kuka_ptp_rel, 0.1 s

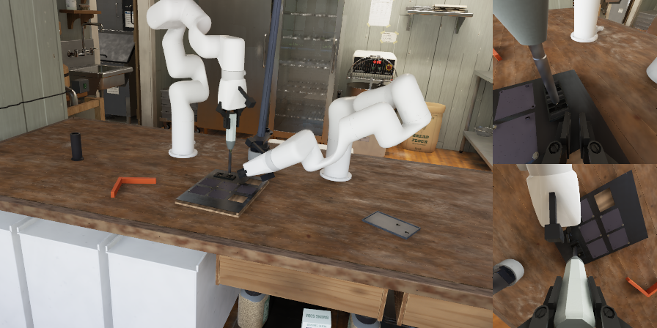R joints 59 -21 -7 136 -2 64 -6, 288 -45 235, -1 1 -100, 86 -52 -1, 34. L joints 126 -65 -112 152 -16 18 -93, 283 12 46, -38 -75 -54, -89 45 0, 12. Camera 1652 373 604, -91 -24 -35, -27 96 5

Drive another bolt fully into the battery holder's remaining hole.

R: GRIP(0.0)
